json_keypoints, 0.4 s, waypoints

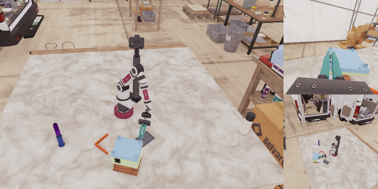R 305 390 245, 91 37 -17, 38 -93 0, 6. Camera 1042 869 1292, -65 -43 -63, -57 82 3
{"arm": {"points": [194.9, 345.6, 265.3, 299.6, 402.3, 245.1, 309.4, 378.0, 245.1]}}

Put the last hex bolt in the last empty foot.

{"arm": {"points": [195.0, 346.1, 258.1, 300.8, 399.7, 237.5, 308.4, 381.0, 237.6]}}
